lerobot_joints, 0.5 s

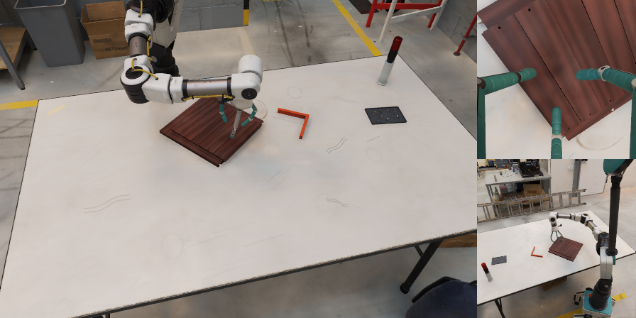R joints 90 65 -72 84 -88 108 94, 529 -390 828, -22 6 -97, -23 97 12, 66, tips 0 -41 201, 33 19 194, -33 19 194. Torso joints 207. Base. Camera 888 -1313 1783, -23 62 -76, 94 35 1
{"j1.pos": 89.7, "j2.pos": 65.4, "j3.pos": -72.2, "j4.pos": 83.6, "j5.pos": -88.4, "j6.pos": 107.8, "j7.pos": 94.4, "grip.pos": 37, "thumb_x.pos": 0.0, "thumb_y.pos": -40.6, "thumb_z.pos": 200.7, "index_x.pos": 33.3, "index_y.pos": 19.0, "index_z.pos": 194.0, "middle_x.pos": -33.4, "middle_y.pos": 19.3, "middle_z.pos": 194.1, "t1.pos": 207.2, "forward.pos": 0.0, "left.pos": 0.0, "turn_left.pos": 0.0}

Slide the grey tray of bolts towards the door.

{"j1.pos": 89.7, "j2.pos": 65.4, "j3.pos": -72.2, "j4.pos": 83.7, "j5.pos": -88.4, "j6.pos": 107.8, "j7.pos": 94.4, "grip.pos": 5, "thumb_x.pos": 0.0, "thumb_y.pos": 0.4, "thumb_z.pos": 200.0, "index_x.pos": 13.5, "index_y.pos": 7.7, "index_z.pos": 145.6, "middle_x.pos": -14.0, "middle_y.pos": 7.8, "middle_z.pos": 145.7, "t1.pos": 207.2, "forward.pos": 0.0, "left.pos": -0.1, "turn_left.pos": 0.0}
